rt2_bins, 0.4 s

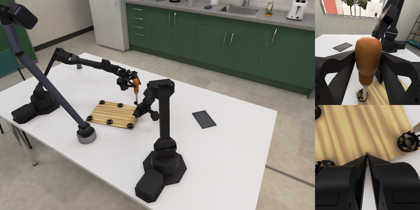R 279 -142 782, -2 51 -86, 100 3 0, 2. L 355 -107 958, -20 -97 -15, -98 20 1, 36. Camera -491 -757 1633, 68 40 -62, 52 -86 0

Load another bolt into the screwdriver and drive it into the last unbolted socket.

0 128 128 128 128 128 128 255 128 128 130 128 128 128 130
